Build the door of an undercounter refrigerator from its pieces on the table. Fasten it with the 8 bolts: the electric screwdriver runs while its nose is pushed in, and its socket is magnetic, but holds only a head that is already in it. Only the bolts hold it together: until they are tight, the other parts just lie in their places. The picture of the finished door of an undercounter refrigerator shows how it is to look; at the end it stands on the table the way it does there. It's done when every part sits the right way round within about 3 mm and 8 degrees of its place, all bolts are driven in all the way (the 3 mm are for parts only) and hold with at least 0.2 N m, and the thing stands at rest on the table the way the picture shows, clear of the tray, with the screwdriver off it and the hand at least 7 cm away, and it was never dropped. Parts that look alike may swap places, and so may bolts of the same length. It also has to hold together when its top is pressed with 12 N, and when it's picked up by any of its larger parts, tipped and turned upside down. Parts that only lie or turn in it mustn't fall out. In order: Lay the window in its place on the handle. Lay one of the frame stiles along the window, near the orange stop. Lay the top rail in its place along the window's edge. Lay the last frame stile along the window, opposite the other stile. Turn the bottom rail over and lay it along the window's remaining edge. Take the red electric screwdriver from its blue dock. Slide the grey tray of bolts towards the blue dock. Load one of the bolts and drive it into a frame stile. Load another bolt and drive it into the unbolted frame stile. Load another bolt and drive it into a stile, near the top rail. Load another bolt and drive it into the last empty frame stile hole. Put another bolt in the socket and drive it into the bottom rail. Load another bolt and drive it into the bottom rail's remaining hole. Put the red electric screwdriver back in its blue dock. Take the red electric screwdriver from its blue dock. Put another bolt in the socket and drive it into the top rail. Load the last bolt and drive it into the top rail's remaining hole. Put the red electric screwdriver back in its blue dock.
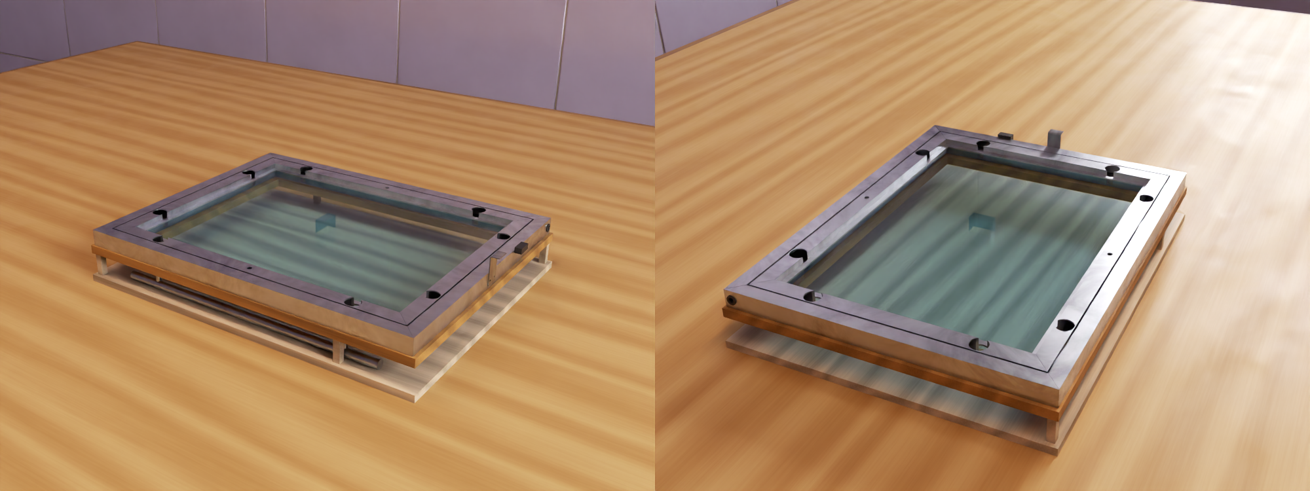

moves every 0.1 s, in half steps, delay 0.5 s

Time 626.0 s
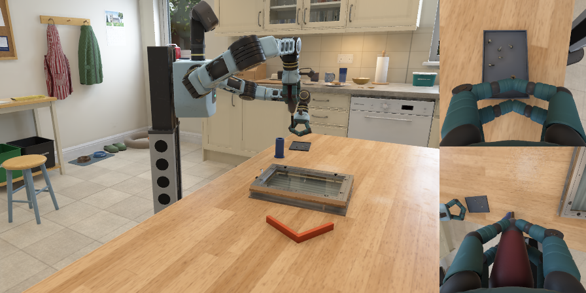C516 R573553594512597521460525412007t519489629i519512629m481510628r481489629e521504519 L601612672482586452406499535000t519505609i519495609m481495608r481505608e537557716

R499522625i503479489m503485492r503520489 L453488472458502518500
R500522627i503479489m503485493r503520489e544498608 L454490469457504517500
R501520624504500498500i503479489m503485493r503520489 L454492469459502516500
R503518619i503479489m503485493r503520489 L455492471459502516500
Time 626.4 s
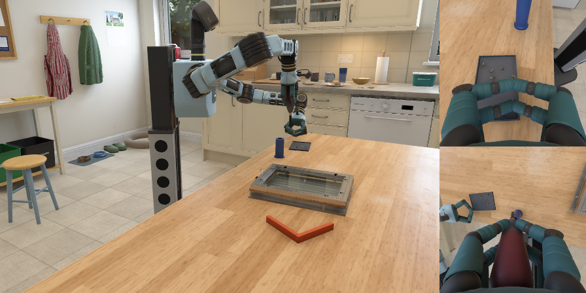C516 R574555608512597521460524412007t519489629i519512629m481510628r481489629e528502528 L594610667473569433407499537000t519505609i519496609m481495608r481505608e533561718

R501514602i503479489m503485493r503520489 L461494475465502515500
R500510582i503479488m503485492r503520489 L469496477472502511500
R500506554i503479488m503485492r503520489 L480498486481502507500
R499502530i503479489m503485493r503520490 Li500514487
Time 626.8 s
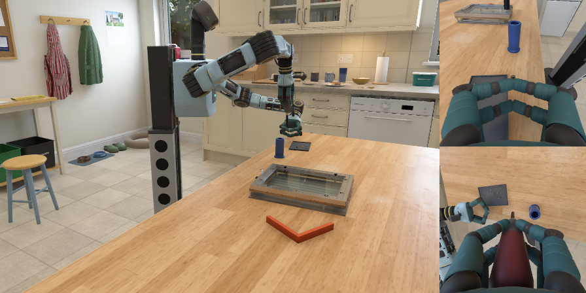C516 R574559630512597521460524412007t519489629i519512629m481510628r481489629e537500545 L586607662467548419407500538000t519505608i519496609m481495608r481505608e530566718

Ri503480489m503485493r503520489 L494498496
Ri503480489m503485493r503520489
Ri503479489m503485492r503520489
Ri503479489m503485492r503520489
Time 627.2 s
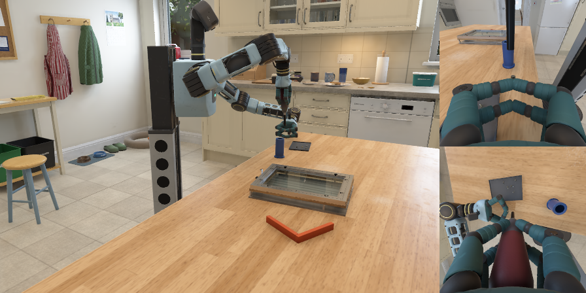C516 R575562647512597521460524412007t519489629i519512629m481510628r481489629e541502562 L580606658463528411408500539000t519505608i519496608m481495608r481505608e526572716

Ri503479489m503485492r503520489
Ri503480489m503485493r503520490
Ri503480489m503485493r503520489
Ri503479489m503485493r503520489
Ri503479489m503485492r503520489
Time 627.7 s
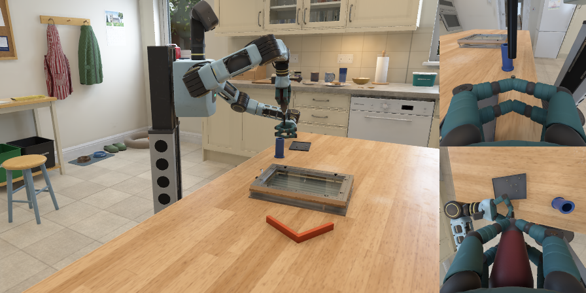C516 R575563650512597522460525412007t519489629i519512629m481510628r481489629e541502566 L579606657462525411408500539000t519505608i519496608m481495608r481505608e526573716

Ri503479489m503485492r503520489
Ri503479489m503485493r503520490
Ri503480489m503485493r503520490
Ri503480489m503485493r503520490
Ri503479489m503485492r503520489
Ri503479489m503485492r503520489
Ri503479489m503485492r503520489
Ri503480489m503485493r503520490
Ri503480489m503485493r503520490
Ri503479489m503485493r503520489
Ri503479489m503485492r503520489
Ri503479489m503485492r503520489
Ri503480489m503485493r503520490
Ri503480489m503485493r503520490
Ri503479489m503485493r503520490
Ri503479489m503485492r503520489
Ri503479489m503485492r503520489
Ri503480489m503485492r503520489
Ri503480489m503485493r503520490
Ri503480489m503485493r503520490
Ri503479489m503485493r503520490
Ri503479489m503485492r503520489
Ri503479489m503485492r503520489
R496502500i503480489m503485492r503520489
R495510503i503480489m503485493r503520490
R495518504i503480489m503485493r503520490
R498522505i503479489m503485493r503520490
R499520503i503479489m503485492r503520489
R498516501i503480489m503485492r503520489
R497510499i503480489m503485492r503520489
R497506499i503480489m503485493r503520490
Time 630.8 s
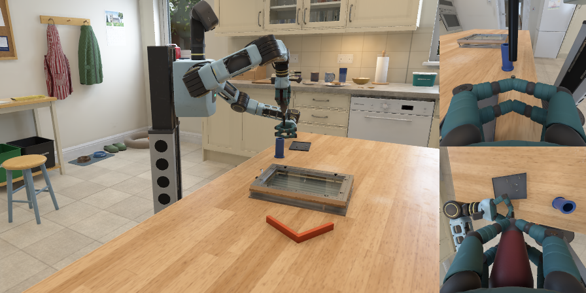C516 R575564650512597522460525412007t519489629i519512629m481510628r481489629e541503566 L579606657462525411408500539000t519505608i519496608m481495608r481505608e526573716

R497502499502512504500i503480489m503485493r503520490
R496500497504536507500i503480489m503485493r503520490
R495500498506558513500i503480489m503485492r503520489e493486508
R493498499507570514500i503480489m503485492r503520489
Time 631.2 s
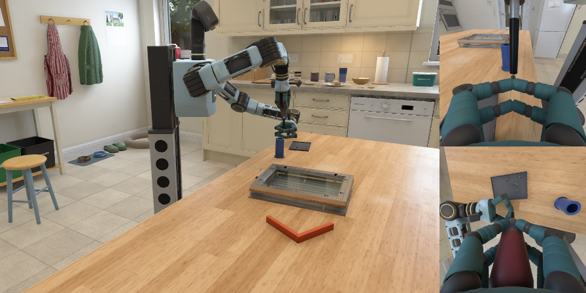C516 R575568651512597522460525412007t519489629i519512629m481510628r481489629e542504567 L580606657462525411408500539000t519505608i519496608m481495608r481505608e526573716

R495498503508574516500i503480489m503485492r503520489
R497498504508574516500i503480489m503485493r503520490
R499498503508574516500i503480489m503485493r503520490
R503498501508572516500i503480489m503485493r503520490
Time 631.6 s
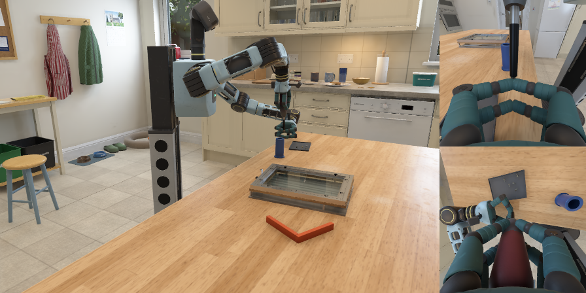C516 R575569651512597522449525418007t519489629i519512629m481510628r481489629e542505567 L580606657462525411408500539000t519505608i519496608m481495608r481505608e526573716

R503498496509572518500i503480489m503485492r503520489
R502496495508574516500i503480489m503485492r503520489
R497496495508574516500i503480489m503485492r503520489
R493496495508574516500i503480489m503485492r503520489 Li500513488m500514488r500486488
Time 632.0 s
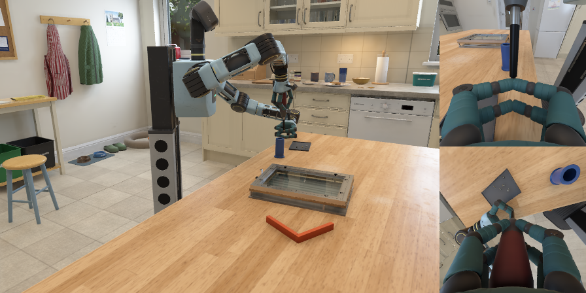C516 R575569652513597521417522448007t519489629i519512629m481510628r481489629e541502569 L579606657462525411408500539000t519505608i519496608m481495608r481505608e526573716

R492498497508574516500i503480489m503485492r503520489 Lt500491492i500514487
R496496500508574516500i503480489m503485493r503520490
R499496503508574516500i503480489m503485493r503520490 Li500513488
R499498503506572517500i503480489m503485493r503520490e491488518 Lt500492493i500512489m500513489r500487489
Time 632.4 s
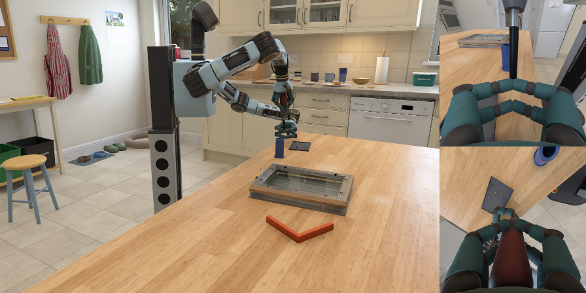C516 R576569652511597520401514490007t519489629i519512629m481510628r481489629e540500571 L580606657462525411408500539000t519505608i519496608m481495608r481505608e526573716

R498498501506572517500i503480489m503485492r503520489
R499498498508572516500i503480489m503485492r503520489 Lt500491493r500486489
R498498496507560514500i503480489m503485492r503520489 Lt500491492i500513488m500514488r500486488
R498498496504538509500i503480489m503485493r503520490
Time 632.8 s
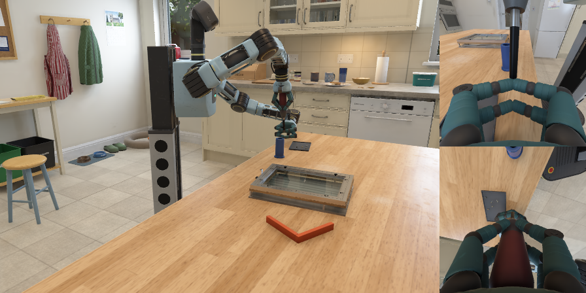C516 R575569652511597520406504533007t519489629i519512629m481510628r481489629e539498572 L579606657462525411408500539000t519505608i519496608m481495608r481505608e526573716

Ri503480489m503485493r503520490
Ri503480489m503485492r503520489 Li500514487r500485487
Ri503480489m503485492r503520489
Ri503480489m503485492r503520489
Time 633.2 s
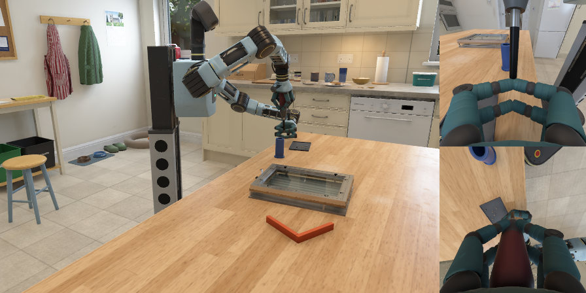C516 R576569652510598519429493570007t519489629i519512629m481510628r481489629e537496574 L579606657462525411408500539000t519505608i519496608m481495608r481505608e526573716

Ri503480489m503485493r503520490 Lm500515487
Ri503480489m503485493r503520490
Ri503480489m503485493r503520490
Ri503480489m503485492r503520489
Ri503480489m503485492r503520489
Ri503480489m503485492r503520489
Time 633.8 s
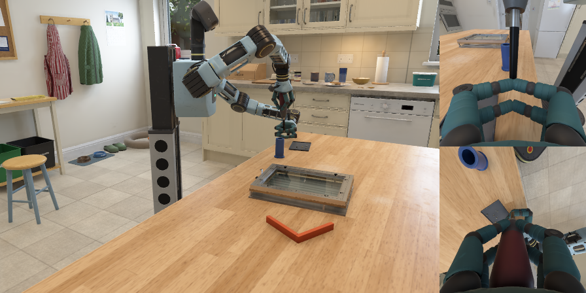C516 R576569652509598519437491577007t519489629i519512629m481510628r481489629e536495575 L579606657462525411408500539000t519505608i519496608m481495608r481505608e526573716

Ri503480489m503485493r503520490
Ri503480489m503485493r503520490
Ri503480489m503485493r503520490
Ri503480489m503485492r503520489
Ri503480489m503485492r503520489
Ri503480489m503485492r503520489
Ri503480489m503485493r503520490
Ri503480489m503485493r503520490
Ri503480489m503485493r503520490
Ri503480489m503485492r503520489
Ri503480489m503485492r503520489
Ri503480489m503485492r503520489
Ri503480489m503485493r503520490 Lt500493493i500511489m500512489r500488489
Ri503480489m503485493r503520490 Lt500501497i500502495m500503495r500497495
Ri503480489m503485493r503520490 Lt500509500i500491500m500492500r500508500
Ri503480489m503485492r503520489 Lt500511501i500488501m500489501r500511501
Ri503480489m503485492r503520489 Lt500510503i500487503
Ri503480489m503485492r503520489 Lt500506501
Ri503480489m503485493r503520490 Lt500502500i500497500
Ri503480489m503485493r503520490 Li500499500
Ri503480489m503485493r503520489 Lt500499500
R496494497i503480489m503485492r503520489
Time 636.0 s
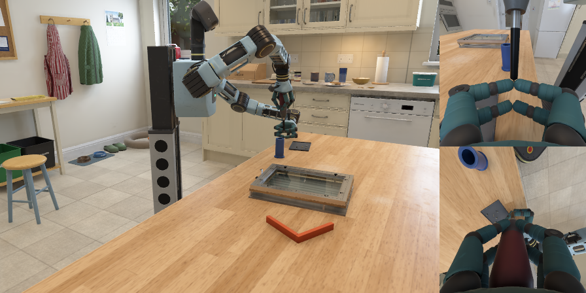C516 R576570652509598519437490577007t519489629i519512629m481510628r481489629e537495575 L580606657462525411408500539004t519511608i519491607m481490608r481510608e526573716

R496488495i503480489m503485492r503520489
R496480493i503480489m503485492r503520489
R496476491i503480489m503485493r503520489
R496472491i503480489m503485493r503520489
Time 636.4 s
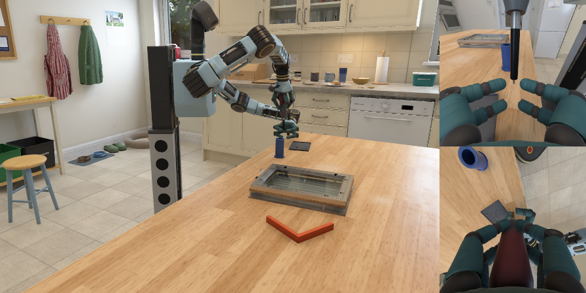C516 R576570652509598519437490577007t519489629i519512629m481510628r481489629e537495575 L580606657462525411408500539017t519517609i519484609m481484609r481516609e526573716

R495478494i503480489m503485493r503520489
Ri503480489m503485492r503520489
R496492497i503480489m503485492r503520489
Ri502480489m503485492r503520489
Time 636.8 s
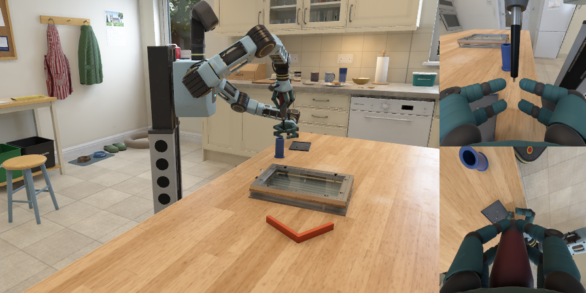C516 R576569652509598519437490577007t519489629i519512629m481510628r481489629e536494574 L580606657462525411408500539016t519516609i519484609m481484609r481516609e526573716

Ri502480489m503485493r503520489
Ri502480489m503485493r503520489
Ri502480489m503485493r503520489
Ri502480489m503485492r503520489
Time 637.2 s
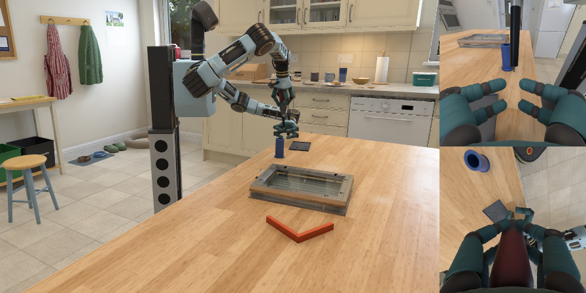C516 R575565651509598519437490577007t519489629i519512629m481510628r481489629e536493573 L579606657462525411408500539016t519516609i519484609m481484609r481516609e526573716

Ri502480489m503485492r503520489
Ri502480489m503485492r503520489
Ri502480489m503485493r503520489
Ri502480489m503485493r503520489
Ri502480489m503485493r503520489
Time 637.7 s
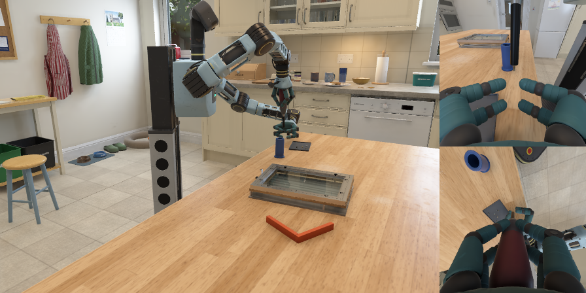C516 R575565651509598519437490577007t519489629i519512629m481510628r481489629e535493573 L580606657462525411408500539016t519516609i519484609m481484609r481516609e526573716

Ri502480489m503485492r503520489
Ri502480489m503485492r503520489
Ri502480489m503485492r503520489
Ri502480489m503485493r503520489
Ri502480489m503485493r503520489
Ri502480489m503485493r503520489
Ri502480489m503485492r502520489
Ri502480489m503485492r502520489
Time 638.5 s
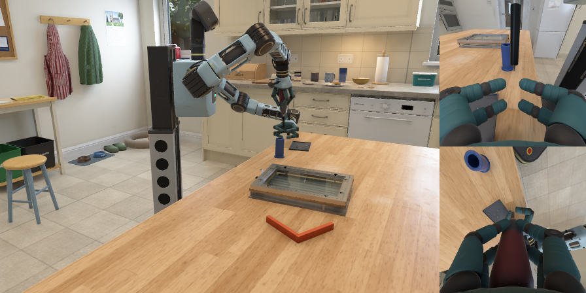C516 R575565651509598519437490577007t519489629i519512629m481510628r481489629e535493573 L580606657462525411408500539016t519516609i519484609m481484609r481516609e526573716

Ri502480489m503485492r502520489
Ri502480489m503485492r502520489
Ri502480489m503485493r502520489
Ri502480489m503485493r502520489
Ri502480489m503485492r502520489
Ri502480489m503485492r502520489
Ri502480489m503485492r502520489
Ri502480489m503485492r502520489
Ri502480489m503485492r502520489
Ri502480489m503485492r502520489
